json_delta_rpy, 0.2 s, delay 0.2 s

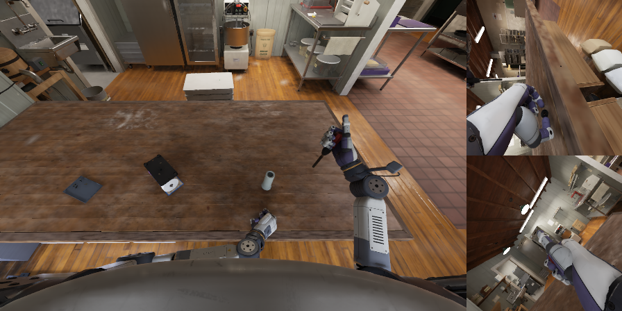R 513 -294 333, 44 87 21, 87 -47 16, 0, tips 68 94 80, 22 40 75, 5 33 61, -12 30 58, -27 40 69. L 331 -118 4, 71 17 -68, -26 96 -4, 11, tips 17 -28 106, 18 -66 108, 6 -43 74, -10 -40 66, -21 -39 59. Base. Head 0 52. Camera 125 0 698, 61 0 -79, 0 -100 0

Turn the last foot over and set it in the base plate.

{"left": {"grip": 0.09, "thumb": {"thumb_x": 0.6, "thumb_y": -1.9, "thumb_z": -1.1}, "index": {"index_x": 0.0, "index_y": 3.1, "index_z": -1.5}, "ring": {"ring_x": 0.0, "ring_y": -0.5, "ring_z": -1.0}, "little": {"little_x": -0.1, "little_y": -0.5, "little_z": -1.0}}}
